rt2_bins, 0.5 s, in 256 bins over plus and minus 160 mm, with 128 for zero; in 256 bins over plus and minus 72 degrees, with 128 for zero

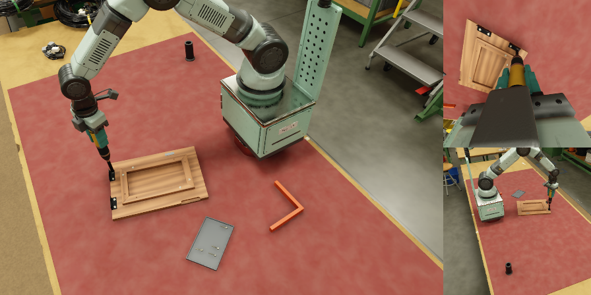R 534 -127 945, 1 0 -100, 39 -92 1, 32. Camera 552 655 1690, -33 -57 -76, -86 51 -1

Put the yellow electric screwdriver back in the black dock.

0 91 95 148 128 128 112 255
